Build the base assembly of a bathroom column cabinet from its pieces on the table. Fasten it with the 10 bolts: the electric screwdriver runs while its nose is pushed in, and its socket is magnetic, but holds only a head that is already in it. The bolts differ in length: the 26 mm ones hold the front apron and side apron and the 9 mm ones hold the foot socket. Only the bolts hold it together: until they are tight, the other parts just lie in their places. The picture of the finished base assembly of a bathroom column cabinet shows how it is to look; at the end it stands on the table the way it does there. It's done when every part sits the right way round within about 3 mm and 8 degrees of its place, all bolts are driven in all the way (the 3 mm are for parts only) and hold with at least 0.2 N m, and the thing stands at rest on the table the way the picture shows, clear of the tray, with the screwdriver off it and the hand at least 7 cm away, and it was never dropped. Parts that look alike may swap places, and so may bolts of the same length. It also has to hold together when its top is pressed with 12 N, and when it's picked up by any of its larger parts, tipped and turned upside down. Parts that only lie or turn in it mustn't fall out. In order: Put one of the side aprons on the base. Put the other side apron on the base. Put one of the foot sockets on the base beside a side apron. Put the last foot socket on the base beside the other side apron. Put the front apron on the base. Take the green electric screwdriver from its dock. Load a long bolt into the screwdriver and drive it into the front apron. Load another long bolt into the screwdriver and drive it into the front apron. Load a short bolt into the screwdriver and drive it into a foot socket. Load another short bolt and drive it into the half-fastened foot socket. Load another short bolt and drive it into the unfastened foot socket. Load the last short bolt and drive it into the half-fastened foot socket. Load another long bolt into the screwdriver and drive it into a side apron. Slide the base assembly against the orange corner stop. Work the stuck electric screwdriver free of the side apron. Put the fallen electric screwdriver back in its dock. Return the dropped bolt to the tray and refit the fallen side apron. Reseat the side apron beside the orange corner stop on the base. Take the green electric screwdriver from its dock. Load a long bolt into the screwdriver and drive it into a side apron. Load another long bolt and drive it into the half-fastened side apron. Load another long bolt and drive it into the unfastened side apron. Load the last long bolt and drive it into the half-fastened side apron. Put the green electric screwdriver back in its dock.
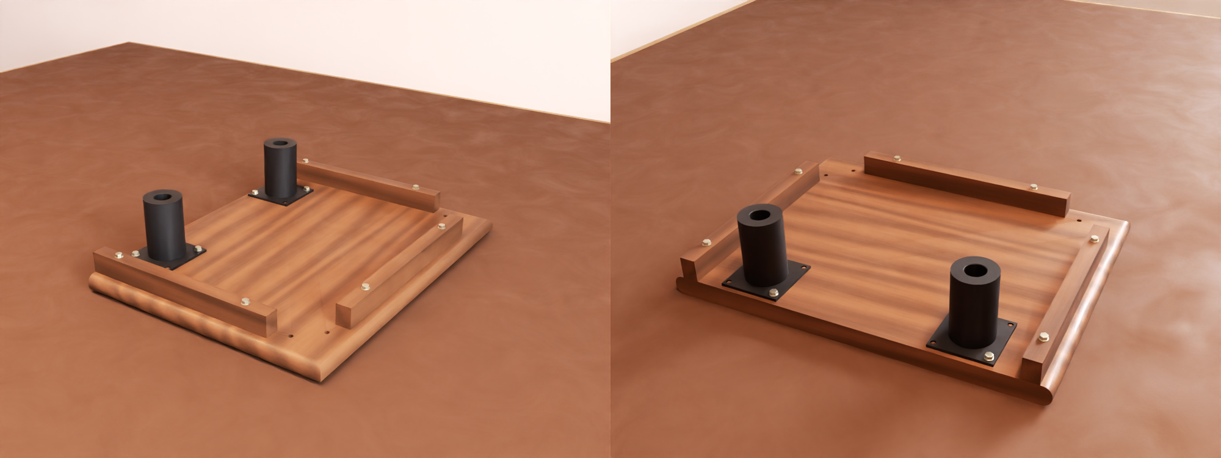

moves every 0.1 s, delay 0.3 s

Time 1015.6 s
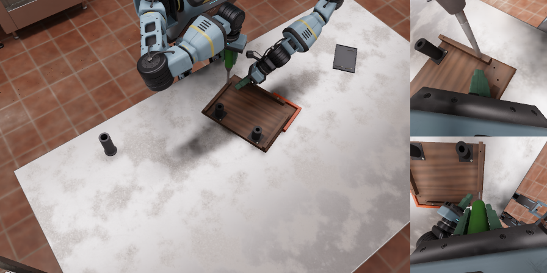C561 R526756472504600500407503536033e465712423 L536794470431570483519541589000e625725529

hold
hold
hold
hold
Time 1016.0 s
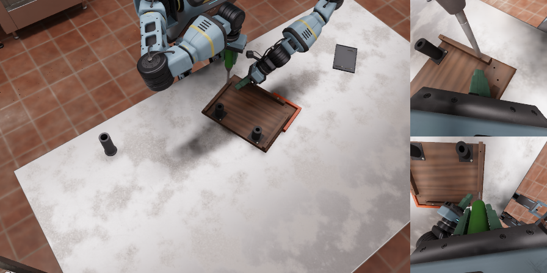C561 R526756472504600500407503536033e465712423 L536794470431570483519541589000e625725529

hold
hold
hold
hold
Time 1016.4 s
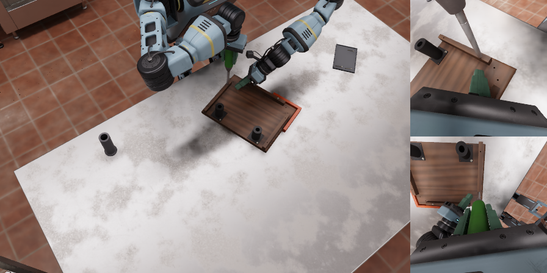C561 R526756472504600500407503536033e465712423 L536794470431570483519541589000e625725529

hold
hold
hold
hold
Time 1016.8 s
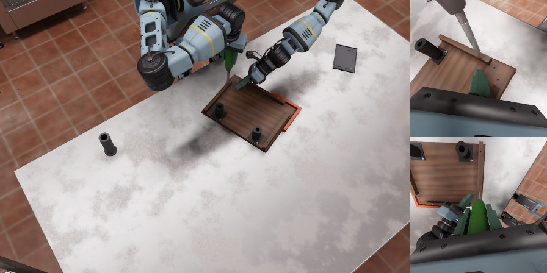C561 R526756472504600500407503536033e465712423 L536794470431570483519541589000e625725529

hold
hold
hold
hold
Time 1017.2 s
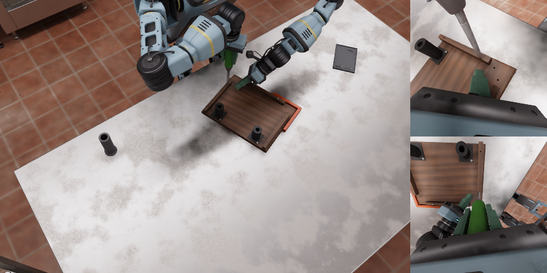C561 R526756472504600500407503536033e465712423 L536794470431570483519541589000e625725529

hold
R501501499502500503500
R501501498503500504500
R501501498503500505500
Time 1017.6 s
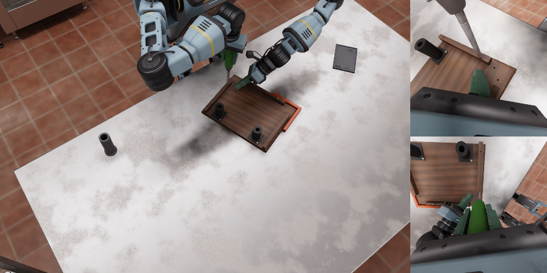C561 R526756472504600500407503536033e465712423 L536794470431570483519541589000e625725529

R502501499
R502501498503500505500
R502501498503500506500
R502501498
